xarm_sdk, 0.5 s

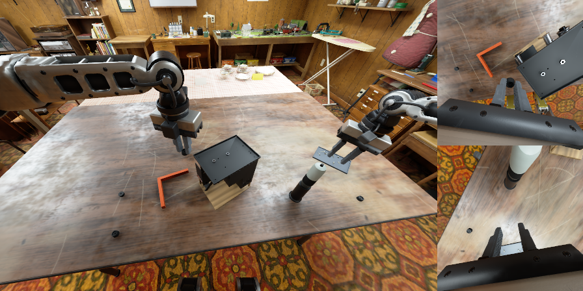R 443 -413 169, 0 17 -99, 60 79 14, 34. L 409 100 250, 0 1 -100, -29 -96 -1, 17. Base. Head 0 46. Camera 121 0 559, 70 0 -72, 0 -100 0
right.set_servo_cartesian([443.5, -413.3, 169.1, 172.2, -5.7, 143.8])
right.set_gripper_position(261)
left.set_servo_cartesian([409.3, 100.4, 249.9, -179.6, 0.3, -16.7])
left.set_gripper_position(134)
base.move(0.0, 0.0, 0.0)
head.move(0.0, 45.9)

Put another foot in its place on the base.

right.set_servo_cartesian([412.3, -524.3, 123.0, 174.7, -3.1, 124.2])
left.set_servo_cartesian([418.2, 67.2, 236.4, -179.9, 0.3, -15.4])
left.set_gripper_position(88)
base.move(-0.1, 0.0, 0.0)
